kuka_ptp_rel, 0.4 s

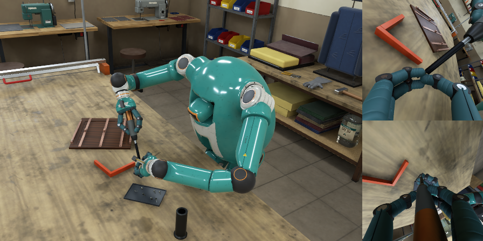R joints 55 57 -22 119 93 -79 -81, 432 -104 173, 3 64 -77, -77 51 39, 19, tips 0 -18 144, 12 17 145, -12 19 146. L joints 58 48 -55 99 -68 42 -106, 435 -21 50, -8 -88 -47, -69 -29 66, 0, tips 0 5 129, 12 -4 131, -12 -3 130. Torso joints 434. Base. Camera 951 1044 890, -49 -73 -47, -84 54 5

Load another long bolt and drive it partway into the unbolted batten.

R: PTP_REL {A1 -0.43, A2 0.23, A3 -0.04, A4 0.86, A5 -1.09, A6 1.06, A7 14.46}
R: GRIP(4.5)
